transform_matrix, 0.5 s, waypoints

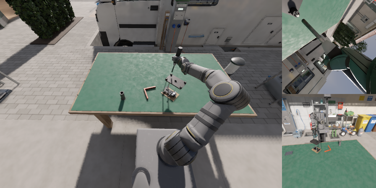R 703 -130 356, 85 -51 -14, 49 86 -15, 0, tips 30 51 88, 16 29 62, 5 28 61. Base. Head 1 55. Camera 13 160 799, 57 1 -82, 2 -100 0
matrix: -0.194 0.490 0.850 0.703 -0.062 0.858 -0.509 -0.130 -0.979 -0.151 -0.136 0.356; gripper: 0.000; thumb: 0.030 0.051 0.088; index: 0.016 0.029 0.062; middle: 0.005 0.028 0.061
base: 0.000 0.000 0.000
head: 0.019 0.958

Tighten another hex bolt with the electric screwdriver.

matrix: -0.197 0.501 0.843 0.704 -0.058 0.852 -0.520 -0.132 -0.979 -0.151 -0.139 0.355; thumb: 0.028 0.062 0.080; index: 0.017 0.039 0.045; middle: 0.005 0.037 0.046
head: 0.009 0.963
